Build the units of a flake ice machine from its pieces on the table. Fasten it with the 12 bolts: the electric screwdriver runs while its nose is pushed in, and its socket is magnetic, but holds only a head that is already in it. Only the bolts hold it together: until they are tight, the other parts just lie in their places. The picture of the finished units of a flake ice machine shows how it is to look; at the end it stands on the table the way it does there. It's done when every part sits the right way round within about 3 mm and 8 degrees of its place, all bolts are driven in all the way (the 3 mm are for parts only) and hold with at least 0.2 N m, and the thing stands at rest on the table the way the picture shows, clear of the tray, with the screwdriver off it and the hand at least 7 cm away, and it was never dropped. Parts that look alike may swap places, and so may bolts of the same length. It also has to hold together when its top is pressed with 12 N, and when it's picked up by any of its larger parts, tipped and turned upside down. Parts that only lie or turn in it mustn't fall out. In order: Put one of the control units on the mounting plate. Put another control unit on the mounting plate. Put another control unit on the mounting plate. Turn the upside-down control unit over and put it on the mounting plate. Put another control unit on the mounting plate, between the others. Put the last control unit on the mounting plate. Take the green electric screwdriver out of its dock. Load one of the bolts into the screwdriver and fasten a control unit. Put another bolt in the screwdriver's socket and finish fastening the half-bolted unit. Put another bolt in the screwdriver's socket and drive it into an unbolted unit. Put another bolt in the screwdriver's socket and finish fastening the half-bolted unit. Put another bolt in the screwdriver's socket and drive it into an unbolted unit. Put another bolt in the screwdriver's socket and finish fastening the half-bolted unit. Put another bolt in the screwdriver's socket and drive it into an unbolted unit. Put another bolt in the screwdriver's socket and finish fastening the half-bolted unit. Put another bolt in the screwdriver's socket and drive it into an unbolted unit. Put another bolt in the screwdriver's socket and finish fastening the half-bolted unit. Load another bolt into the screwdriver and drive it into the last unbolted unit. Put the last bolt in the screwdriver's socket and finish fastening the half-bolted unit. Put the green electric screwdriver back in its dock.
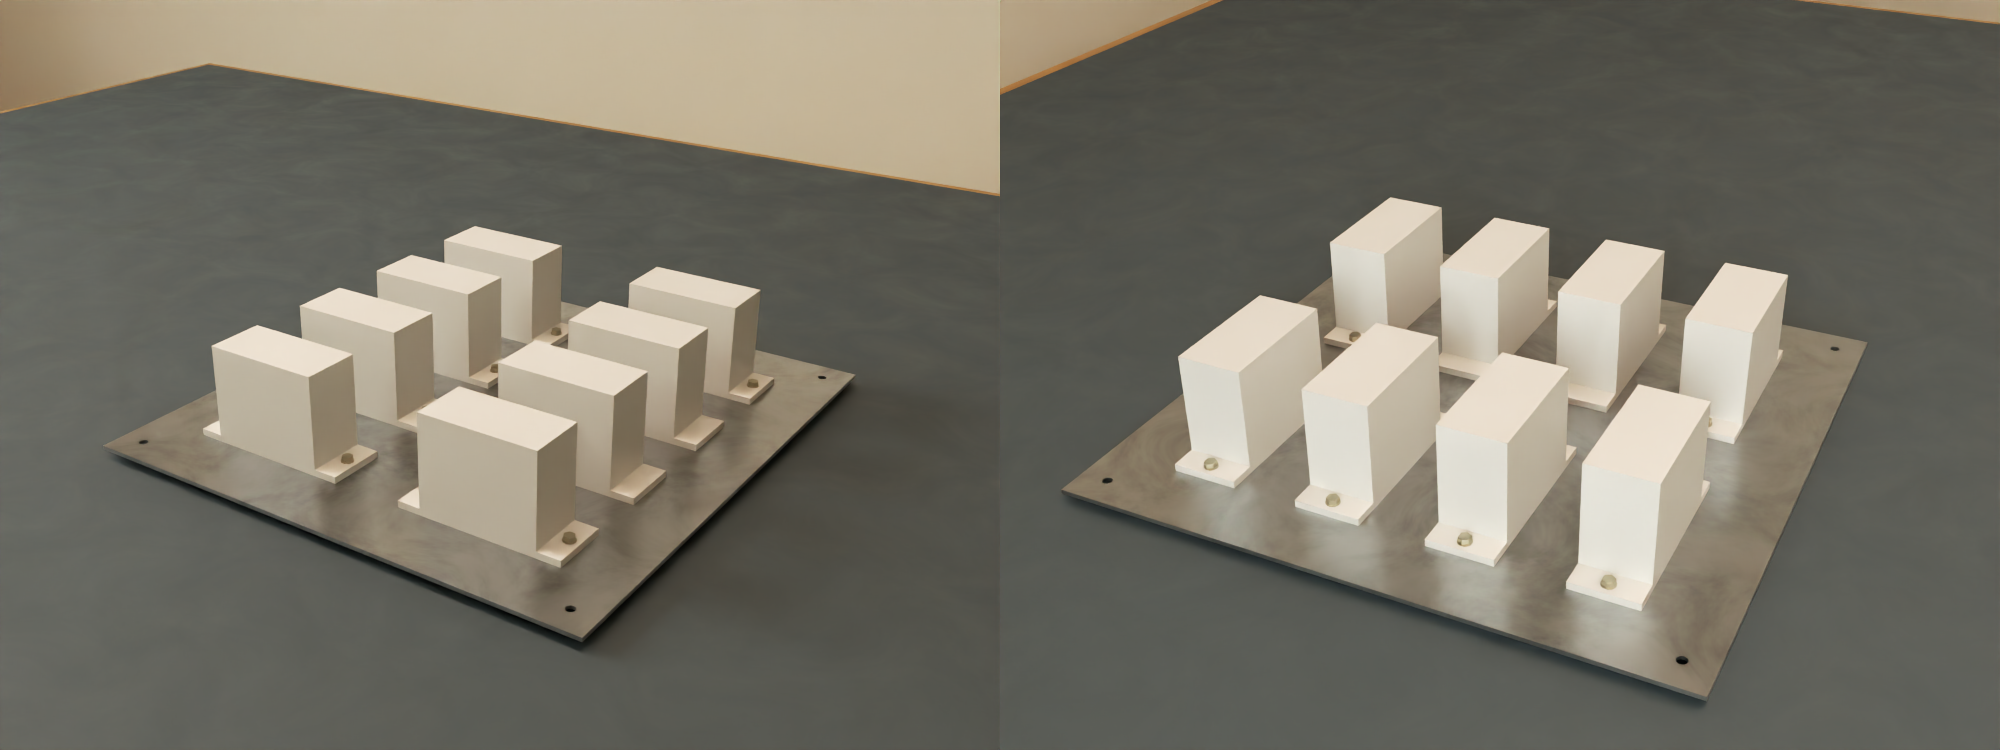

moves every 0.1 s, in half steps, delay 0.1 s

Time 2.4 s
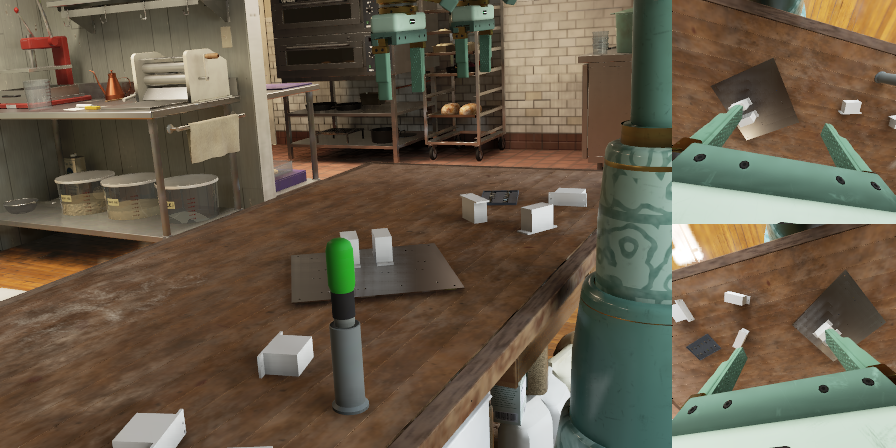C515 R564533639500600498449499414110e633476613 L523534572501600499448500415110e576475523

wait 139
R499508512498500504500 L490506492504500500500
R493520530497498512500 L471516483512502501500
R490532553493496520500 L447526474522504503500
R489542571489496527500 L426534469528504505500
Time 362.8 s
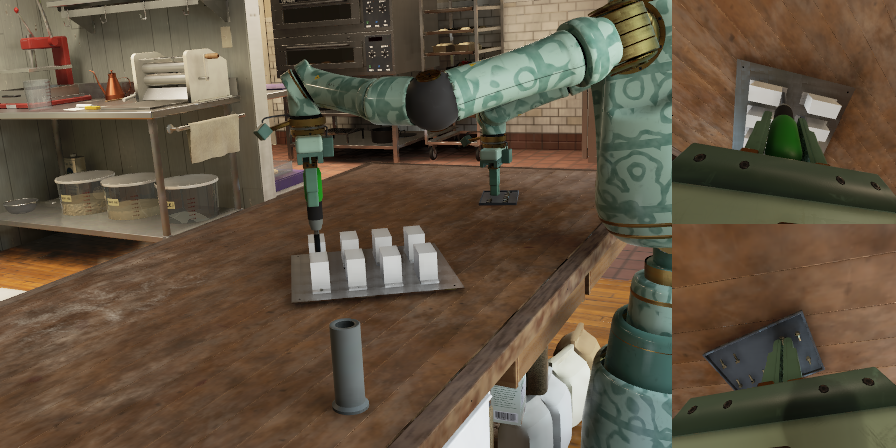C515 R598622758500600502544498590002e661540740 L482584601499600500494500600034e534535552

hold
hold
hold
hold
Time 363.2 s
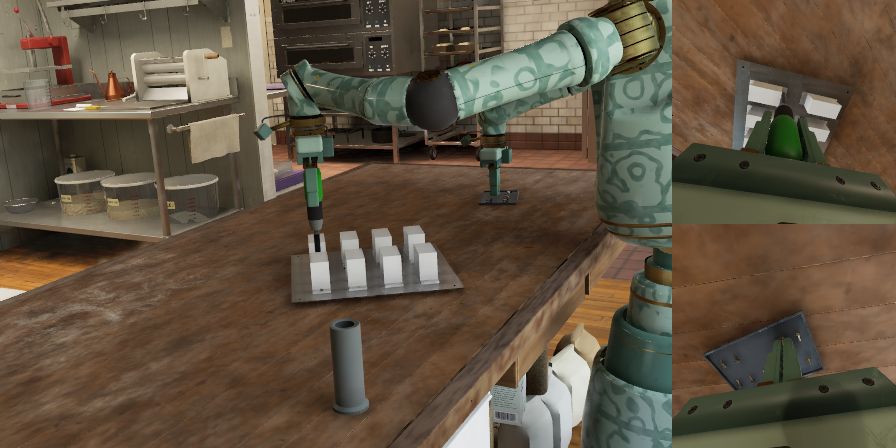C515 R598622758500600502544498590002e661540740 L482584601499600500494500600034e534535552

hold
hold
hold
hold
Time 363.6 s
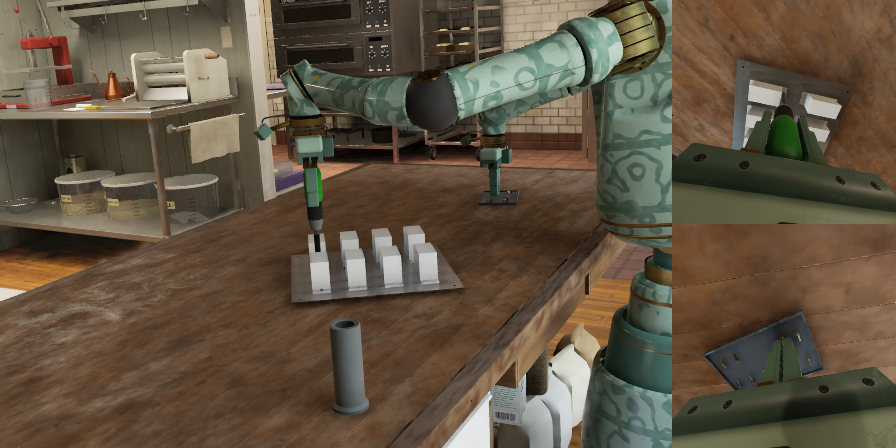C515 R598622758500600502544498590002e661540740 L482584601499600500494500600034e534535552

hold
hold
hold
hold
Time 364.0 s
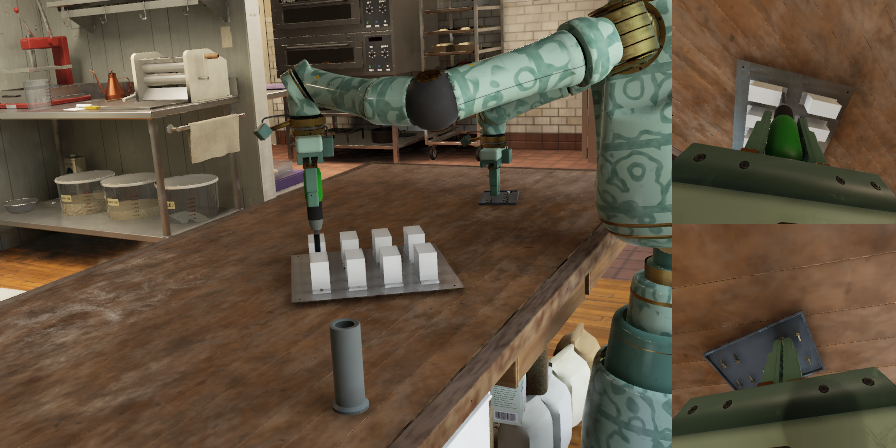C515 R598622758500600502544498590002e661540740 L482584601499600500494500600034e534535552

R500496498 L502504500
R497482488502496502500 L502482502
R493468470504490508500 L506458510
R483462447505482514500 L513434527
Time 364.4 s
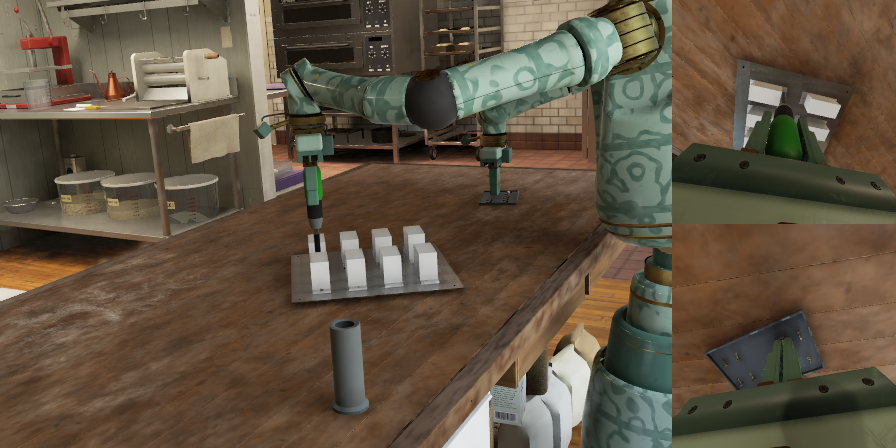C515 R597620756499600503542498591002e664538741 L482582602499600499494500600034e533533552

R479466427507476518500 L522422543502504500500
R472472417507474520500 L533434557510516498500
R468476413505472522500 L541448562518524495500
R466480412503472524500 L551460564520530493500
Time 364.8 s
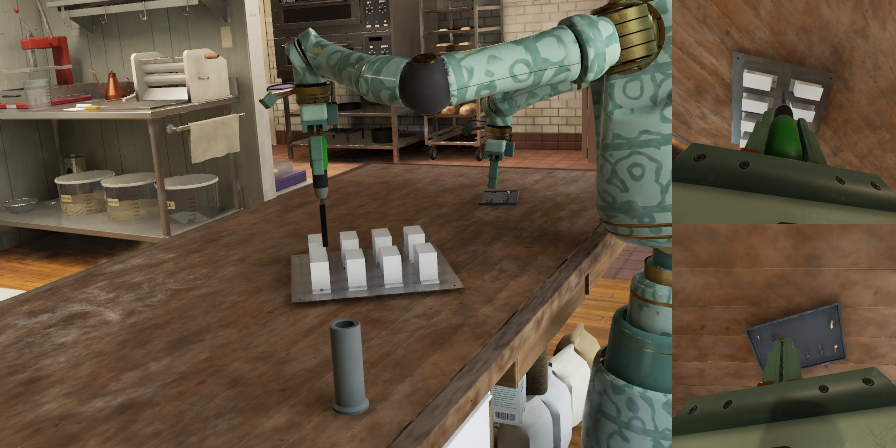C515 R592614743487599507528497596002e668537742 L486569610500600503499497600034e532528555

R464484410503472524500 L561468565520530493500
R464486410501472524500 L565474567520530491500
R464484410499470524500 L565478565520530489500
R466484408499470524500 L565486561520532489500
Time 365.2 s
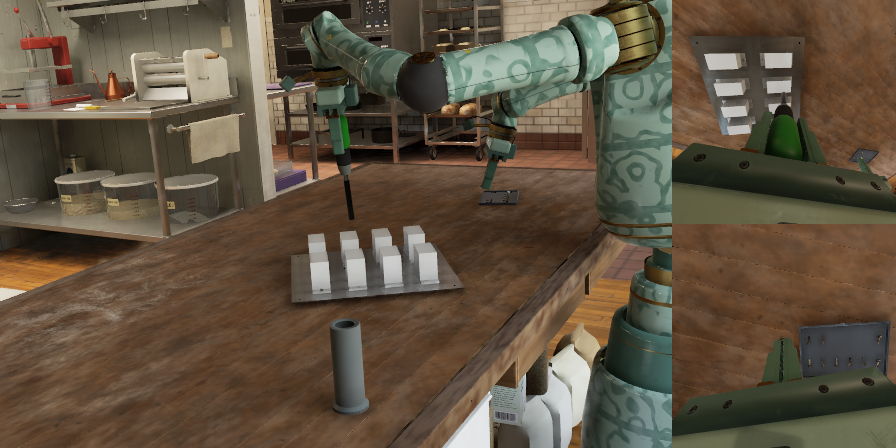C515 R585610724469595505508497600002e669539741 L498562624507598517520482596034e532528557

R467484405499472524500 L565494559519532487500
R466486408497472524500e480516493 L567498559519530485500
R466488410495472524500 L569500559517530485500
R466490410495472522500 L571502559515530485500
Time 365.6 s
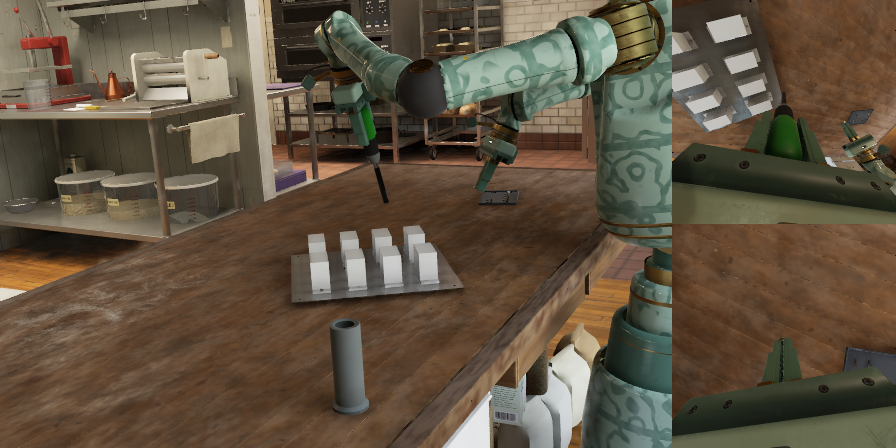C515 R577607705453588496487498599002e665543740 L512561637521594527539467586034e532531562

R468490407493470522500 L573508557515530483500
R466490412493470522500 L571512555515528483500
R466490414491474522500 L568514551513528483500
R468492421491476518500 L562516543511526483500
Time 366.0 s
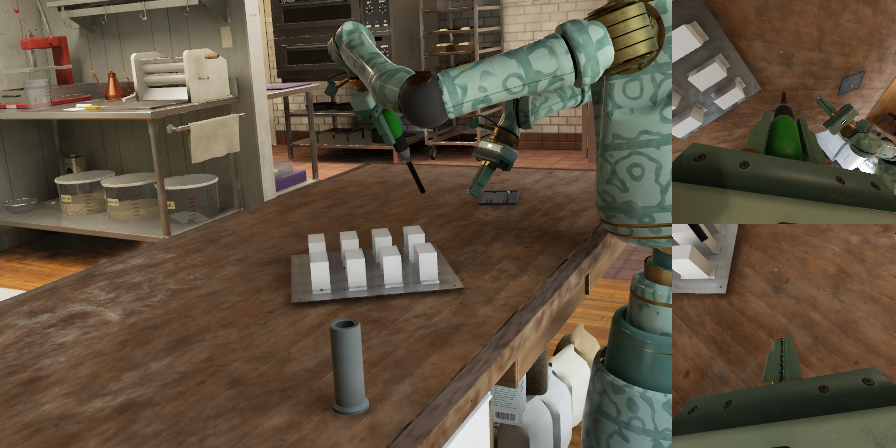C515 R568605683440578479464498593002e658550736 L529563650540586530553451569034e534538572

R473494433493480514500 L552520534507520486500
R478500451496488510500 L537520526504510492500
R483504471498494506500 L523518517
R491502486498498502500 L512510507
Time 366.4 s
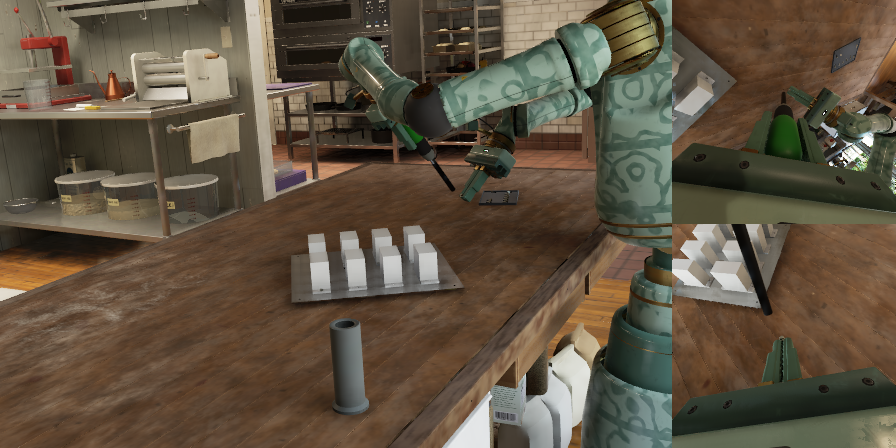C515 R563605671437571469454498589002e653553733 L538567657551581528556444561034e536542577

hold
hold
hold
hold
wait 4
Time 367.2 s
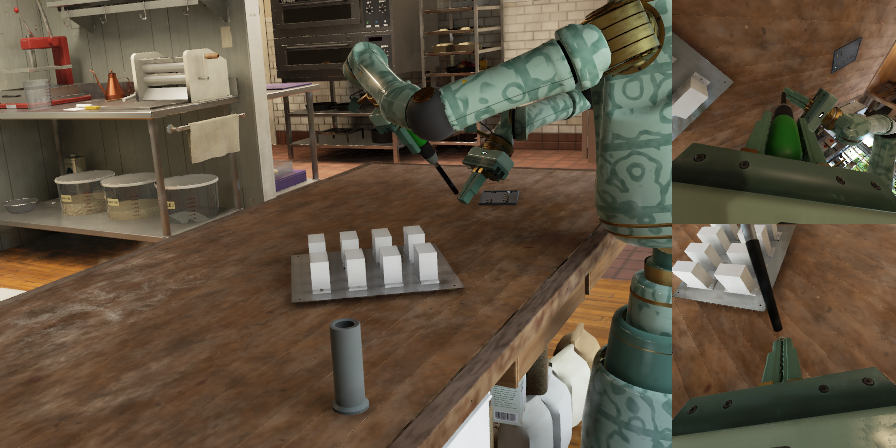C515 R561605670437570468453498588002e652554732 L539569658551581529556444561034e537543578

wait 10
L500500500502502500500
L502504502
L504506502500500498500
R500498500 L504504502
L504502500
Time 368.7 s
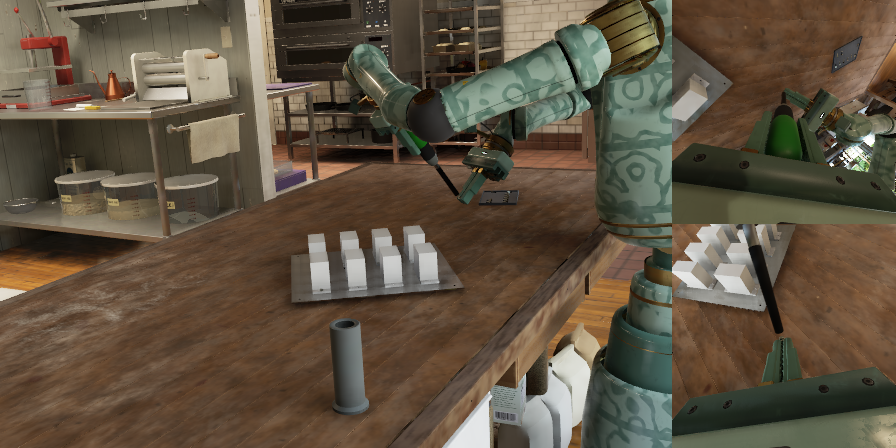C515 R561605670437570468453498588002e652554732 L540570658551581529556443560034e537544578

L506500500
L504500500
L504502500
L504502502
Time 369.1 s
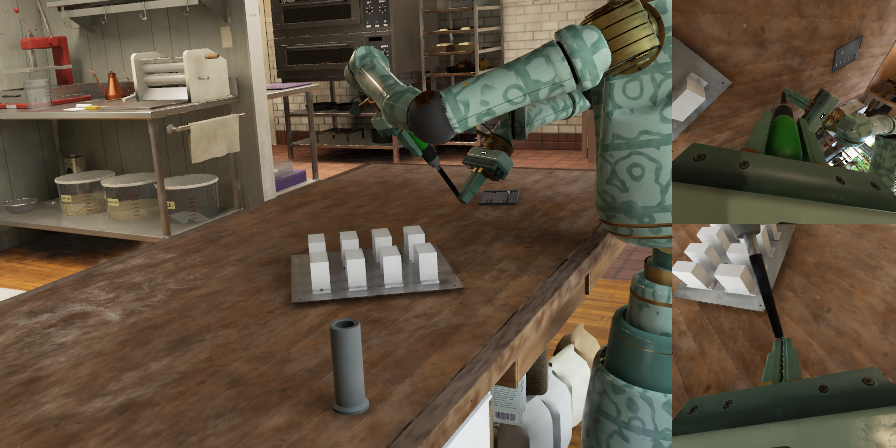C515 R561605670437570468453498588002e652554732 L540571658551581529556443560034e537544578

L504502502
L504502502
L504504500
L500496498
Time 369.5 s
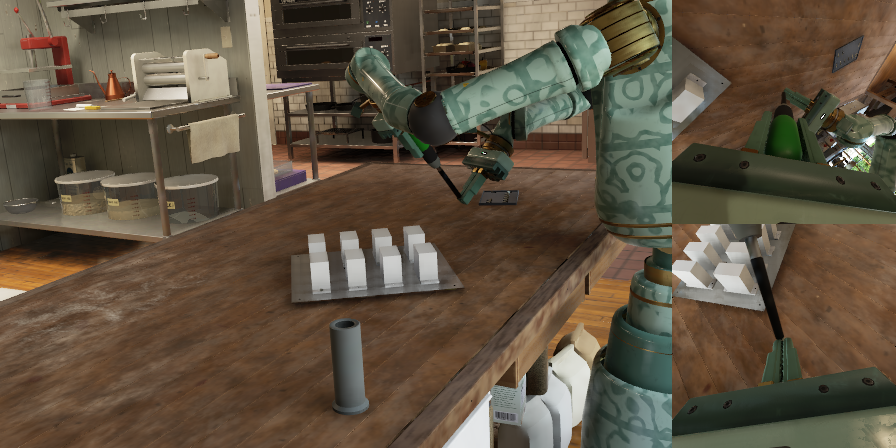C515 R562605670437571468453498588002e652554732 L541571659551581529556443560034e538545578

R500496498 L500496498
hold
hold
R502498500
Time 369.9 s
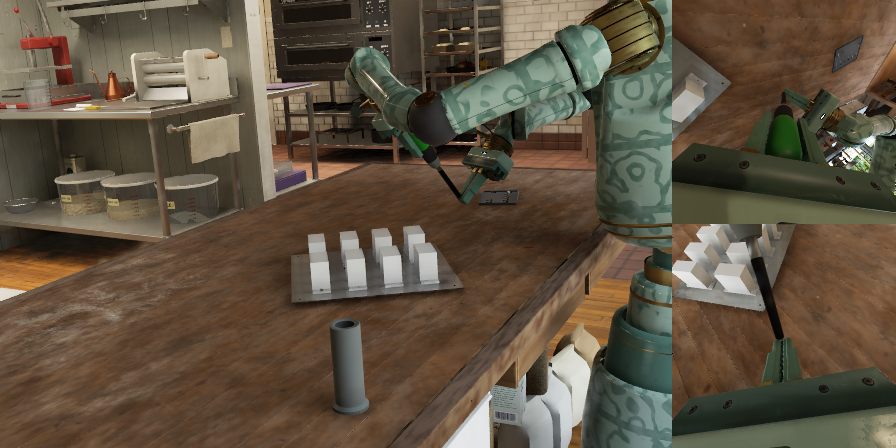C515 R561605670437570468453498588002e652554732 L541571659551581529556443560034e538545578

hold
L502500500
L504502502
L506506504
L506508506
L506508504
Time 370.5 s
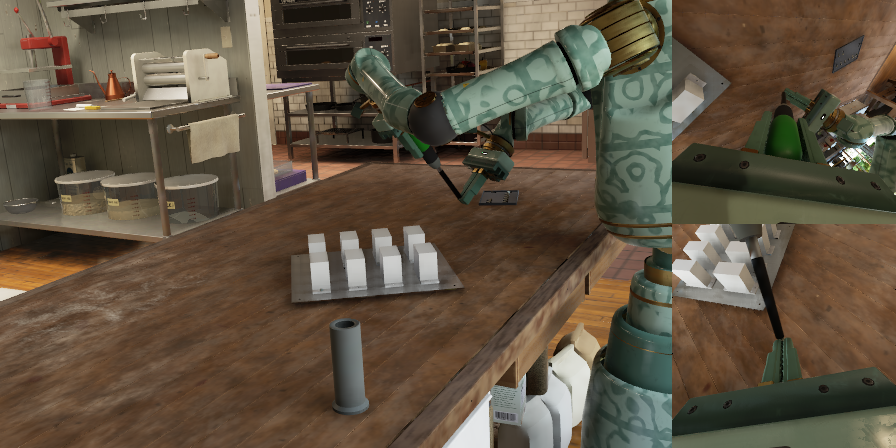C515 R562605670437571468453498588002e652554732 L541572659551581528556443560034e538545579

L504506504
L506504502
hold
L506502500
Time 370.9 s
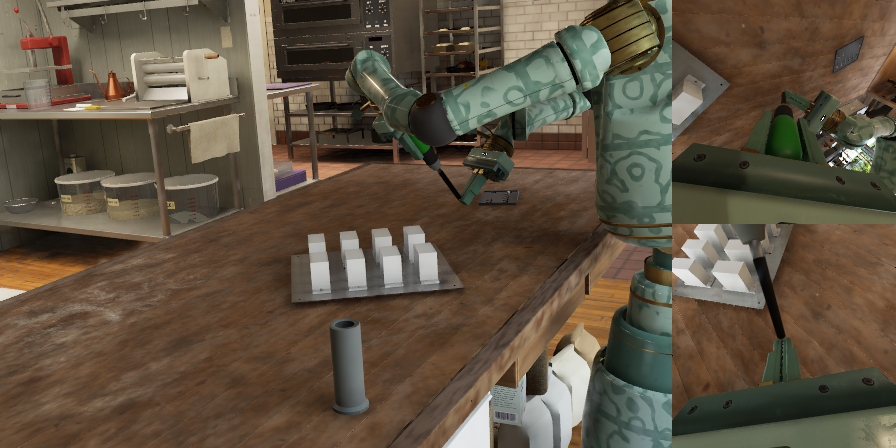C515 R562606670437571468453498588001e652554732 L541572660551581529556443560034e538545579

L502498498500500500500
L500494496
L500494496
L500494496
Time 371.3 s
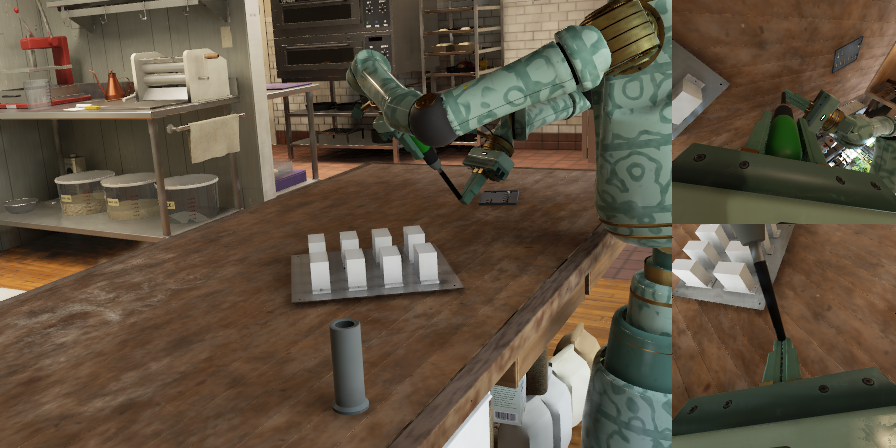C515 R562605670437571468453498588001e652553732 L541572659551581529556443560034e538545578

hold
hold
hold
hold
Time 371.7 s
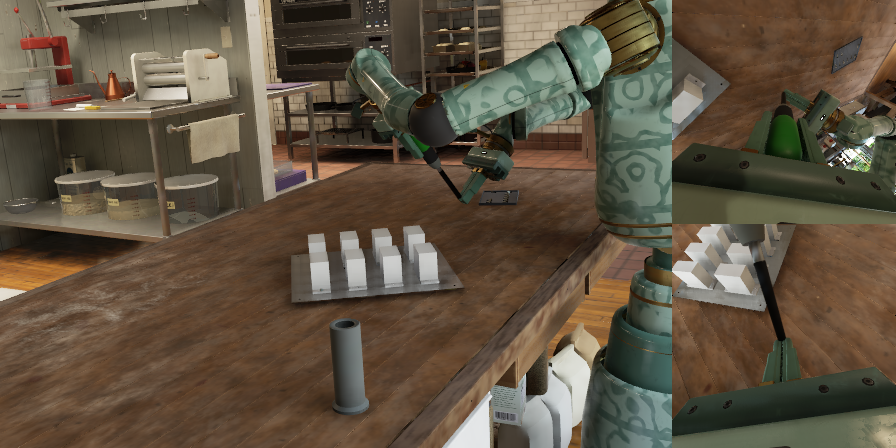C515 R562605670437570467453498588001e652553732 L541572659551581529556443560034e538545578

hold
hold
hold
hold
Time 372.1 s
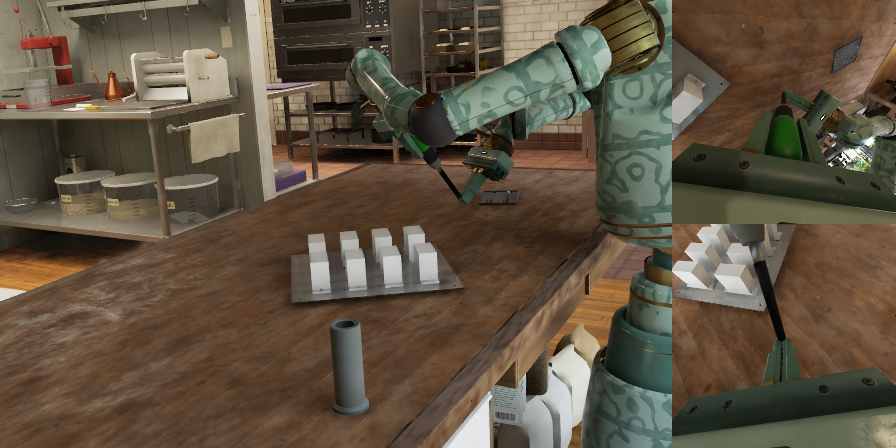C515 R562605670437570467453498588001e652554732 L541572659551581529556443560034e538545578

hold
hold
hold
hold
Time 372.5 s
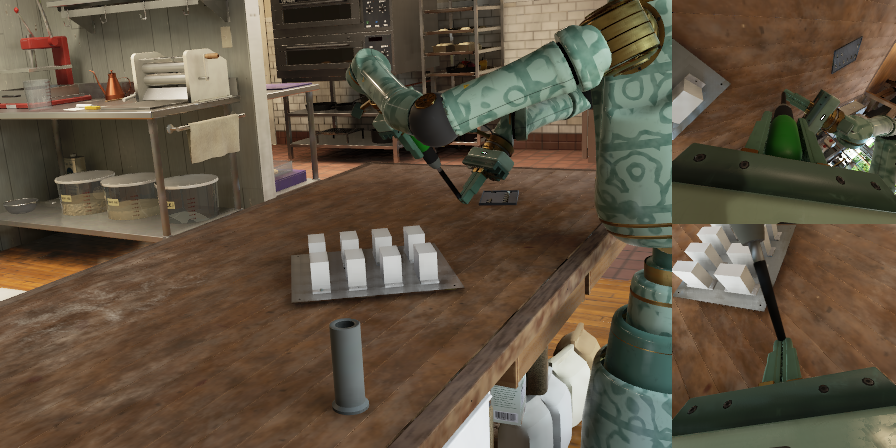C515 R562605670437570467453498588001e652554732 L541572659551581529556443560034e538545578

hold
hold
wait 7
R500500500500500500515
R500500500500500500512
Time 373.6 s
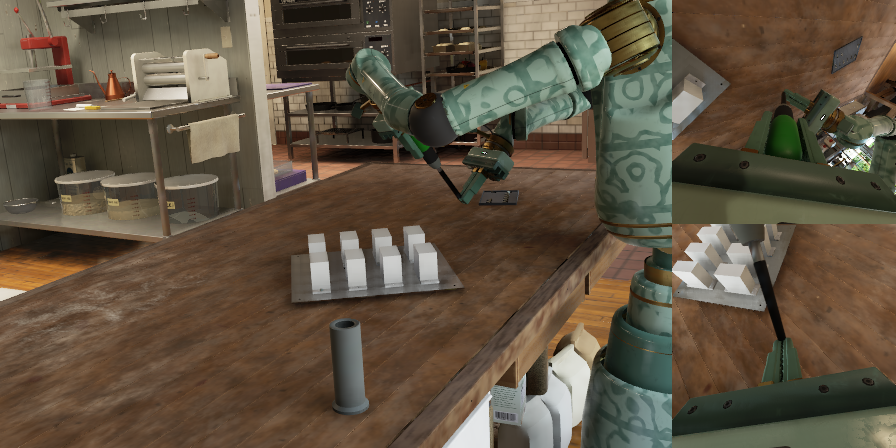C515 R562605670437570467453498588003e652554732 L541572659551581529556443560034e538545578

L500496498
hold
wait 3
L500496500
R502498500 L498494498
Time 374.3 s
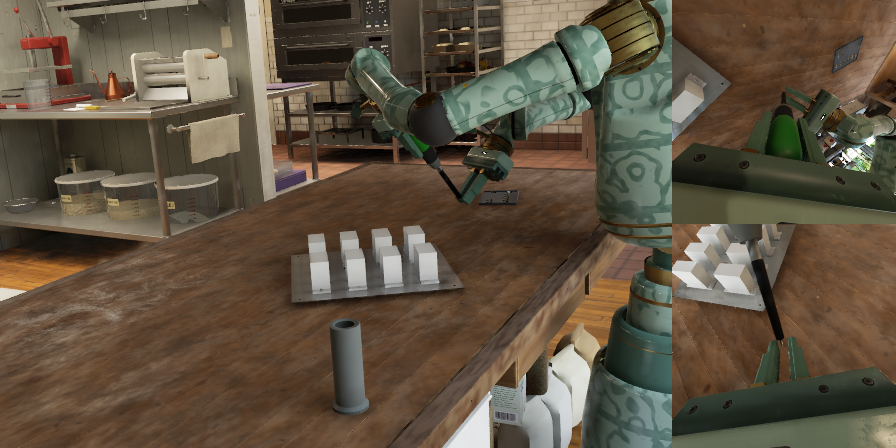C515 R561605670437570467453498588014e652554732 L541571659551581529556443560034e538545578

R512486507 L490478492
R527474521502502498500 L477460483
R538474542504508496500 L462444464498492506500
R545482564506516490500 L451436442494484510500
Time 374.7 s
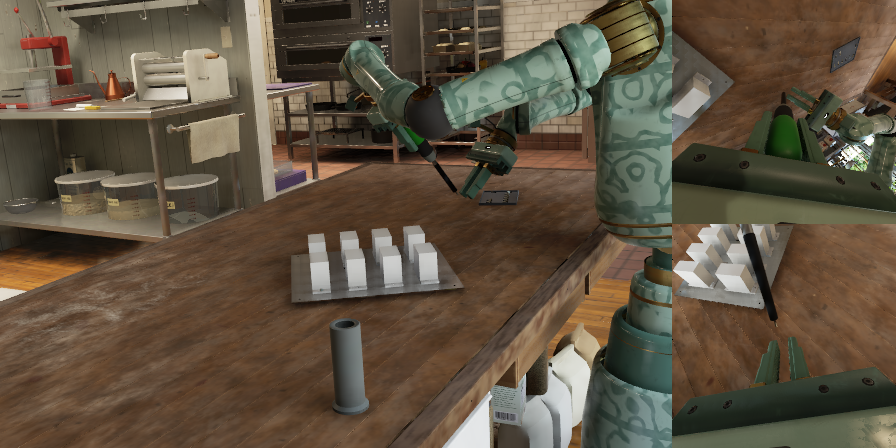C515 R566601675437571470455498589014e657550736 L536564655549582529556444562034e535540575

R548492578509522486500 L446438424491476514500
R546500584511526481496 L446446414489474517500
R544504588511530479500 L450454408487472517500
R544508590511530479500 L453456404485470515500
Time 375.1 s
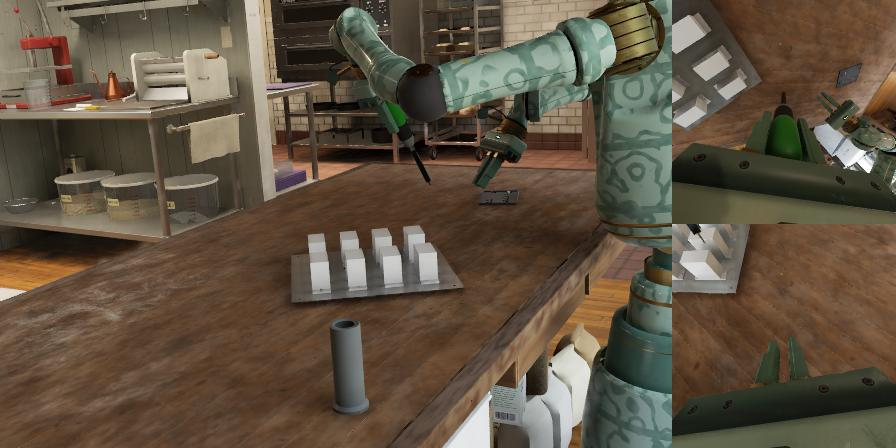C515 R575601690441579484469496595009e665544739 L526554640535588531550454573034e532532564

R544506592509530480500 L457462398485470515500
R546502592509530480500 L457470392483472515500
R544506588509530478500 L459476386483470513500
R542512582507528478500 L463484386482470511500
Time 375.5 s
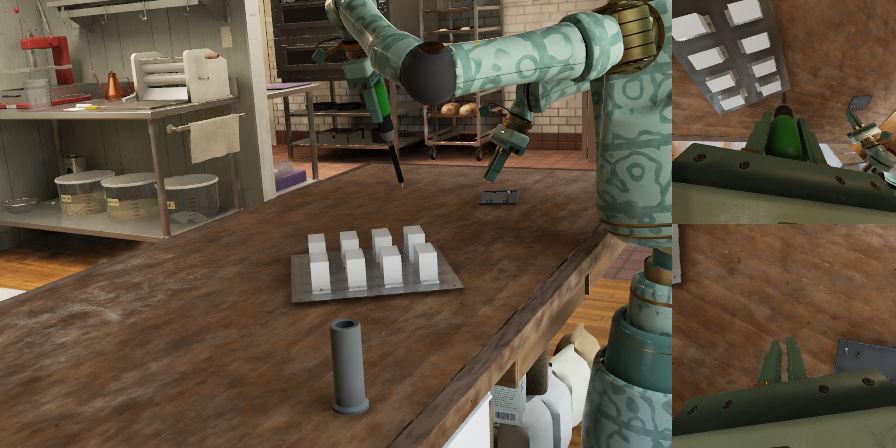C515 R585602709452588501490493599009e673538742 L516547618519595526537469587034e533524546

R540512584505528476500 L463494388480470511500
R542510586505530476500 L461506390478470511500
R540510586503530476500 L461524398478468509500
R540514584503528478500 L463544406478468507500
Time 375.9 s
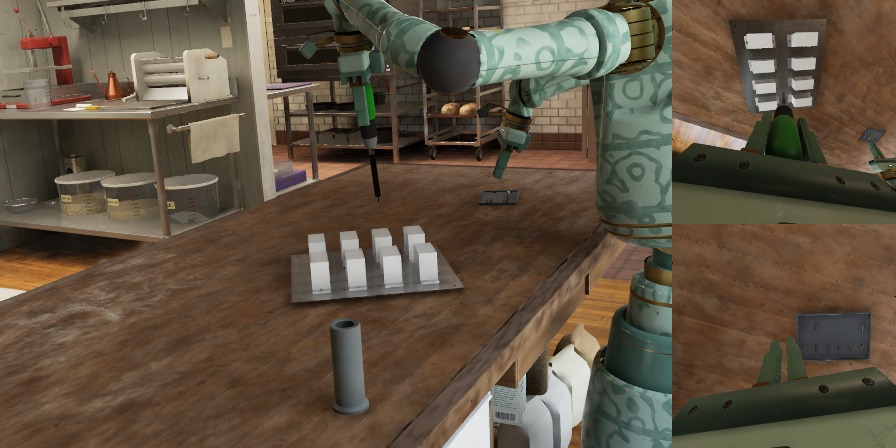C515 R594604727469594513510490599009e677534743 L508547595506599516518484597034e538519530

R540514584503528476500 L468568419478468507500
R544516584501530476500 L477586437480470507500
R542520578499528478500 L486592467486480503500
R540522574497528478500 L491592488492492500500
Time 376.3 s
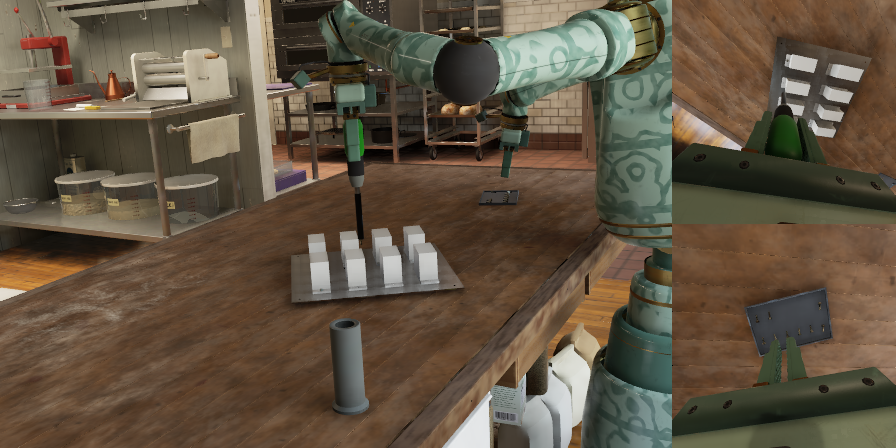C515 R602607745489598517529486595009e677532743 L502563580499600502496498600034e542522522

R533526567497524480500 L494578502
R529526557497520482500 L496560508
R522528539499514488500 L498532506
R515526525500508494500 L500510502
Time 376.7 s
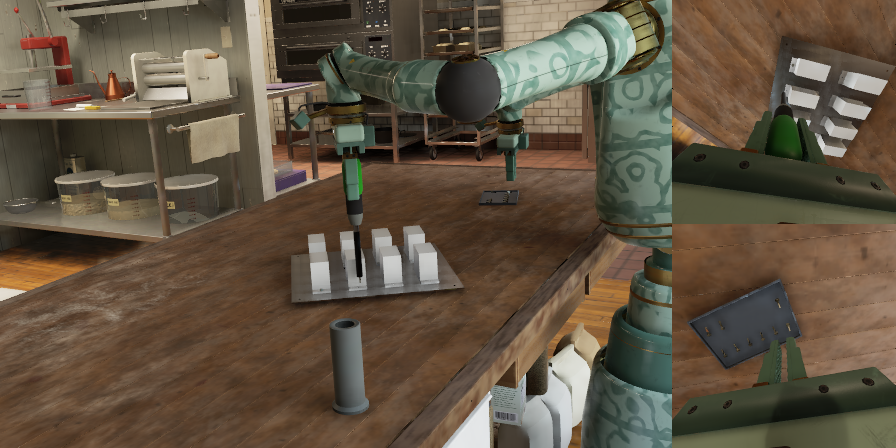C515 R609613758505599515542484589009e674534743 L500578580500600500495500600034e543528523

R509516512
R504506504
hold
hold
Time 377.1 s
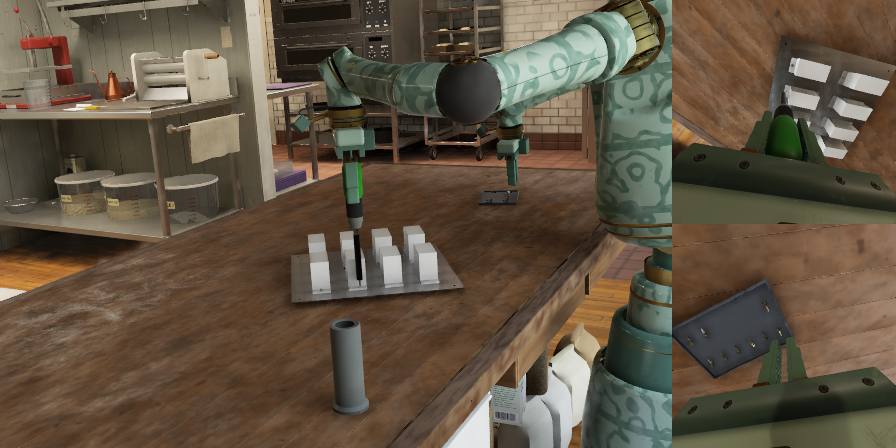C515 R611616760507599515543484589009e673535742 L500579580499600500495500600034e543529523

R500498500
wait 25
L500496502500498502500
L498496504
L498498506
L498500506
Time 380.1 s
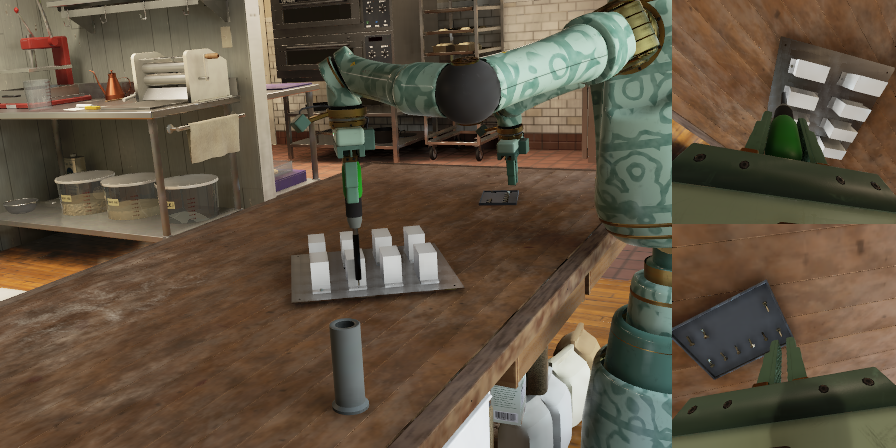C515 R610616760507599515543484589009e673535742 L500579581499600500494500600034e543529523

hold
L500500502
hold
L500500500
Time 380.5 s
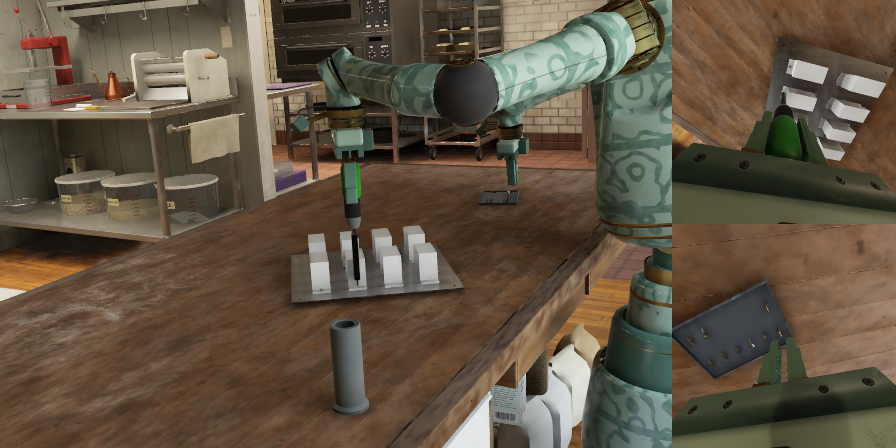C515 R610616760507599515543484589009e673535742 L499579582499600500494500600034e542529524

hold
hold
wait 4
L502500500
hold
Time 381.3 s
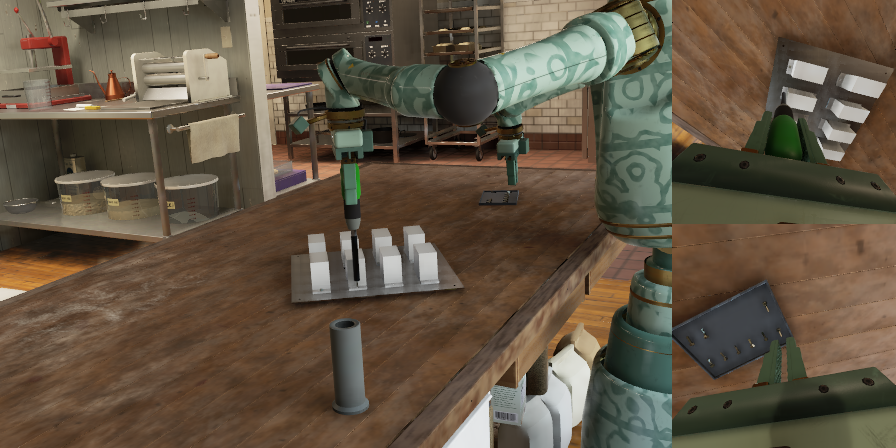C515 R610616760507599515543484589009e673535742 L499580582499600500494500600034e542530524

L502502500
L502502500
L502502500
L500502500
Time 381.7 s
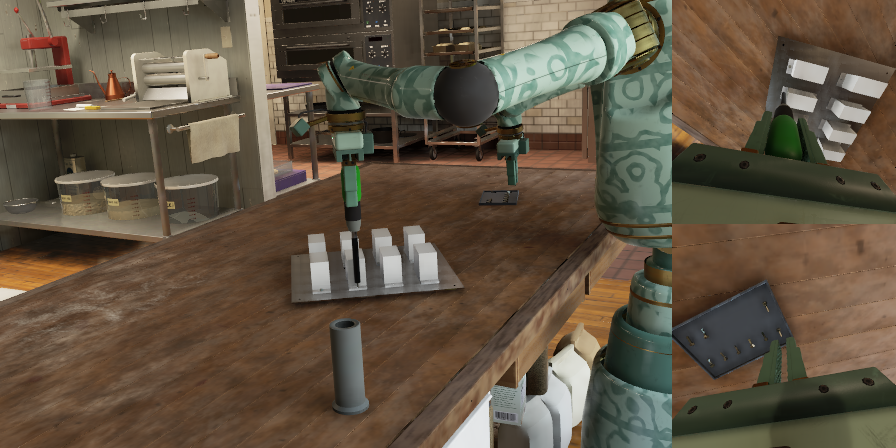C515 R610616760507599515543484589009e673535742 L499581582499600500494500600034e542530524

L502502500
L502502500
L502502500
L500502500
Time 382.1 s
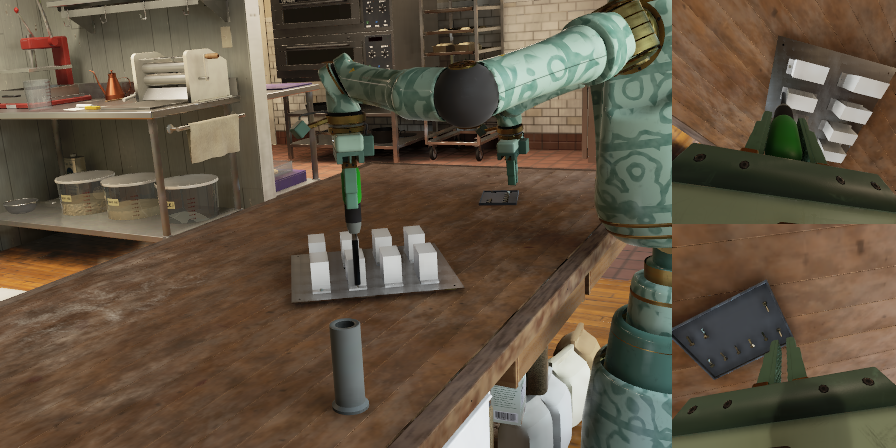C515 R610616760507599515543484589009e673535742 L499582582499600500494500600034e542530524

hold
L502498500
hold
hold
hold
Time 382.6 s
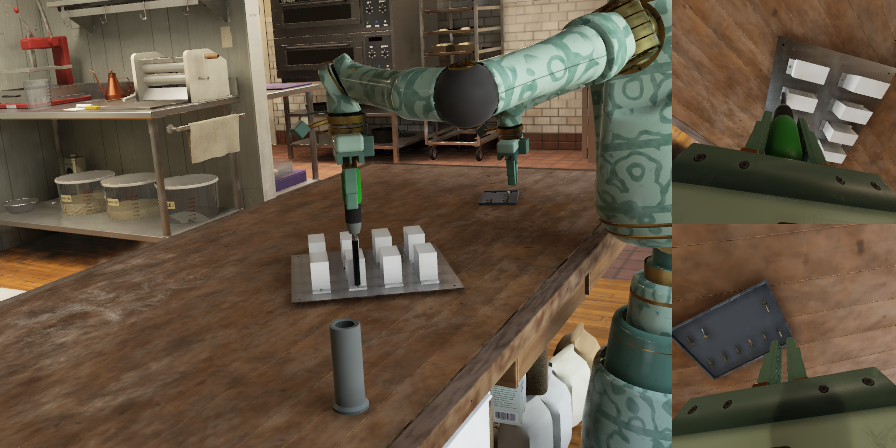C515 R610616760507599515543484589009e673535742 L499582582498600500494500600034e542530524

hold
hold
hold
hold
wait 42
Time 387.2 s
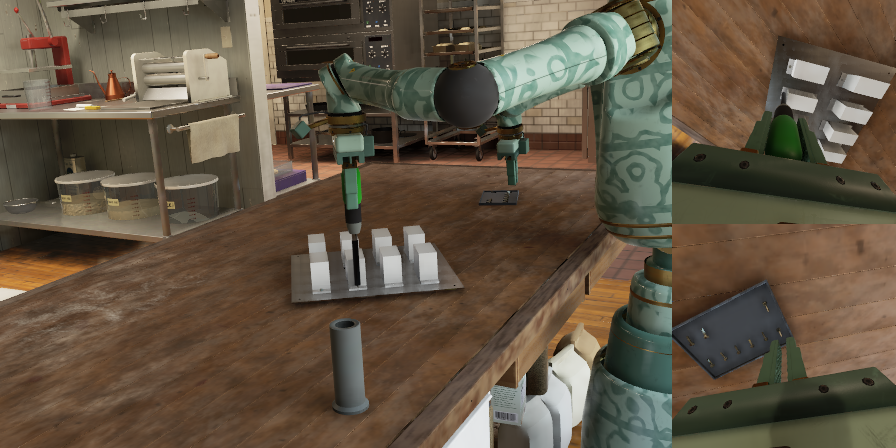C515 R610616760507599515543484589009e673535742 L499582582498600499494500600034e542530524

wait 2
L502502500
L502504500
L500508500
L500508500
hold
L502506500
